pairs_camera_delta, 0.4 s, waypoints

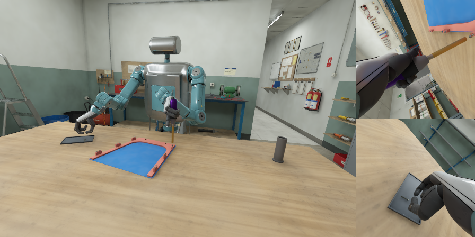R -515 89 895, -3 99 15, -96 1 -27, 0, tips 18 37 106, 19 58 108, 7 43 74. L 24 -7 753, 82 47 -32, 45 -20 87, 0, tips 66 -96 79, 21 -30 76, 5 -27 63. Base. Camera 353, 4 -97 -24

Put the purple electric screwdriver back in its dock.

R: position x=+0 y=+0 z=+0 thumb thumb_x=+0 thumb_y=+0 thumb_z=+0 index index_x=-1 index_y=+0 index_z=-1 middle middle_x=+0 middle_y=+0 middle_z=+0 | L: position x=+1 y=+0 z=-2 rotation rx=+0.4 ry=-0.1 rz=+0.7 grip=+1 thumb thumb_x=-2 thumb_y=+0 thumb_z=+1 index index_x=+0 index_y=-1 index_z=-8 middle middle_x=+0 middle_y=-5 middle_z=-5 | base forward=+0 left=-1 turn_left=+0.0
